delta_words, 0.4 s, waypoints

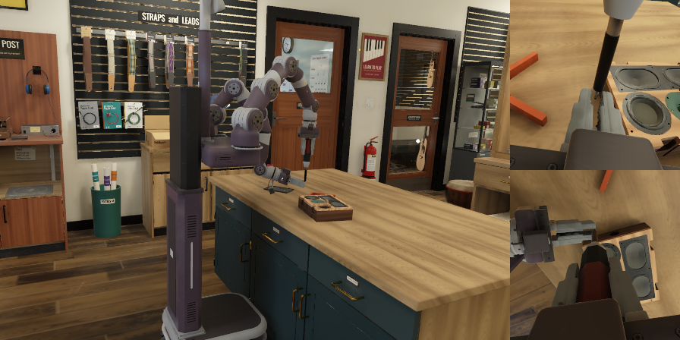R 265 289 1975, -2 100 0, 99 2 15, 31. L 249 449 1976, 95 31 -3, -4 0 -100, 11. Base. Camera 554, 1 19 98, 100 -3 0

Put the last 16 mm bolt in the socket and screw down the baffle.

R left 2 up 1 near 7 cw 1 close 31 L left 5 up 1 B500500500
